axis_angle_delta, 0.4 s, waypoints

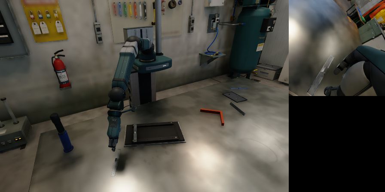R 654 -467 63, -7 -12 -99, 88 -48 0, 20, tips 15 22 124, 15 71 125, 6 44 74. Base. Camera 1212 -543 600, -81 35 -47, 42 91 -5

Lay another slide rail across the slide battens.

position: 2.5 -3.4 -0.6; rotation: 0.01 0.01 -1.00 0.5; gripper: 2.0; thumb: 0.0 0.0 0.0; index: 0.0 0.0 0.0; middle: 0.0 0.0 0.0
base: 0.0 0.0 0.0
